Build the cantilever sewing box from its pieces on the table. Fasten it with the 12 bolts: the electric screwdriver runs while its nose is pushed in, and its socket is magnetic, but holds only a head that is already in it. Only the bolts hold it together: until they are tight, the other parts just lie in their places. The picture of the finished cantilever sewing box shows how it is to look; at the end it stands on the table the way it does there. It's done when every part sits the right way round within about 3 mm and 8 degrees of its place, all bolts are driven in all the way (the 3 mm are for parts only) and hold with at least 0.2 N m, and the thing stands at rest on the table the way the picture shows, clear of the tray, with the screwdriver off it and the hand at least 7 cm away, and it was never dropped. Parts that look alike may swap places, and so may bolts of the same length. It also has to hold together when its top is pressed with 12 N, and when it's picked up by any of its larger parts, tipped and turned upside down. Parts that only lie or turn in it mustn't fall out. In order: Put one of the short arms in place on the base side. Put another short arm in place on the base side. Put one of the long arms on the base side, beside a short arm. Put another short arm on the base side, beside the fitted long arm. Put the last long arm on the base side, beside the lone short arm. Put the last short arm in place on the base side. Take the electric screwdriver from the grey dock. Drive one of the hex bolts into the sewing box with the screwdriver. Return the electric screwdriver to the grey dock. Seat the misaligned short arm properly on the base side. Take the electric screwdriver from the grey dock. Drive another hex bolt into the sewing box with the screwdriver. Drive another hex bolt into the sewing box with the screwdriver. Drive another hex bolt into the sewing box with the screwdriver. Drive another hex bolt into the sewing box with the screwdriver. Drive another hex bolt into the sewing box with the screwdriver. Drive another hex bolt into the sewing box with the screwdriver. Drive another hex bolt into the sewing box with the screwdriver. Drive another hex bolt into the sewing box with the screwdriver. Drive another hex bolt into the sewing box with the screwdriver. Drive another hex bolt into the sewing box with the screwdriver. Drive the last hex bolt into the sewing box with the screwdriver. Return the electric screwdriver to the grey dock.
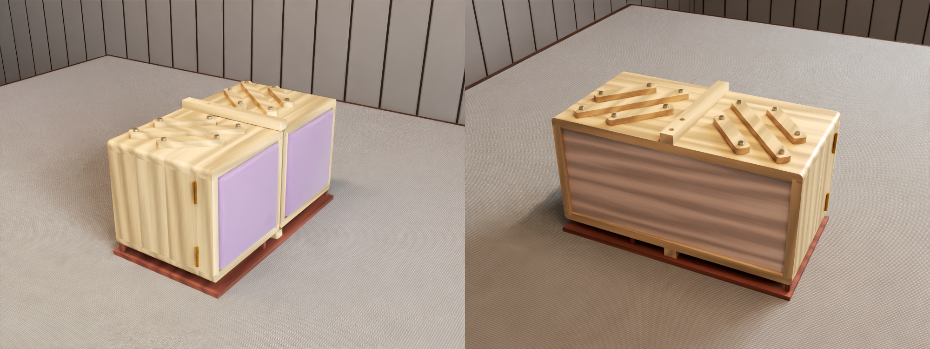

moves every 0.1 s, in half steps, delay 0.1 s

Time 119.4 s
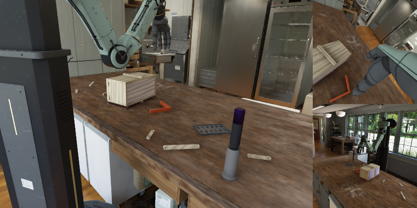C519 R505518548500600500533500594115t519487648i527625649m505626650r484626645e457525480

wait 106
Ri498500500m500485500r500494501
Ri495500500m500453488r500468498
Ri493500499m502434460r501430472
Rm503447443r503432442
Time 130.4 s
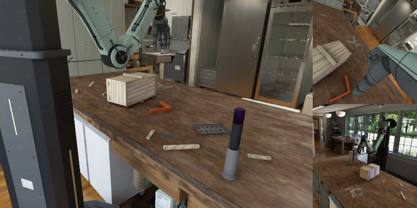C519 R505518548500600500533500594102t519487648i524625649m505591644r483603645e457525480

Rm503475455r506463442
Rr503493466
Rm500499494r500498490
Rr500499495
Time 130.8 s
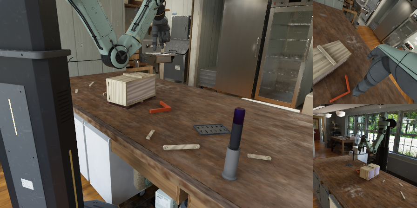C519 R505518548500600500533500594082t519487648i520625648m508552591r487549584e457525480

hold
Rt500502501i499492502
Rt500505501i500488502
Rt500508501i500486501
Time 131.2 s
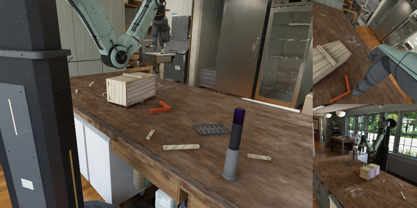C519 R505518548500600500533500594079t520488648i519621649m508552590r487548580e457525480

Rt500511501i500488500
Rt500510501i500490500
Rt500507499i500490496
Rt500505498i500490490
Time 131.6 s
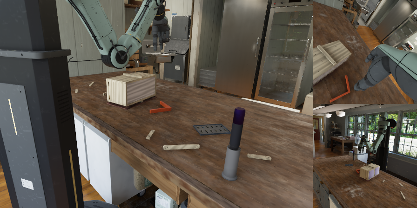C519 R505518548500600500533500594058t520501650i520604650m508552590r487548580e457525480

Rt500507499i501490485
Rt500508499i502491485
Rt500509495i502496492
Rt501511488i501497496
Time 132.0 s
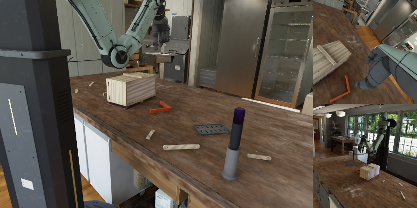C519 R505518548500600500533500594043t520509648i521590633m508552590r487548580e457525480

Rt501512482
Rt501509487i500500499
Rt500505500i501494498m500500498r500500498
Rt500509502i502489496m500499496r500500496
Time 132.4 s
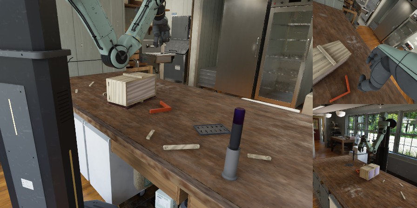C519 R505518548500600500533500594028t521523631i522589630m508552590r487548580e457525480

Rt500512500i502487495
Rt501498494i499505501m500500502r500500502
Rt501494495r500500503
Rm500501503
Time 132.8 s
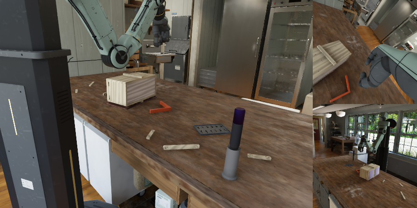C519 R505518548500600500533500594019t522529631i523582628m508552588r487548578e457525480

Ri499503501
Ri500501501
hold
Rt500501499
Rt500505500i500496500
Rt500508500i501492500
Rt500510500i501490500
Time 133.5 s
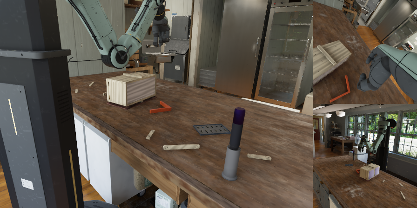C519 R505518548500600500533500594025t522526629i522587630m508552590r487548580e457525480

Rt500509500i501489500
Rt500506500i500495500
Rt500505500i500495500
Rt500501500i500499500
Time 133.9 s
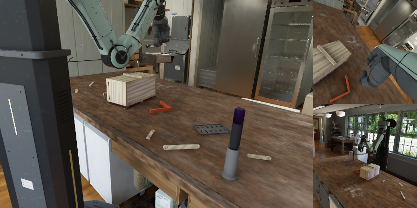C519 R505518548500600500533500594008t522537629i524576631m508552590r487548580e457525480

Rt500499498i501493497m500500498r500500499
Rt501506495i502486494m500499496r500500496
Rt502514492i504482491
Ri502488494m500500496r500500496
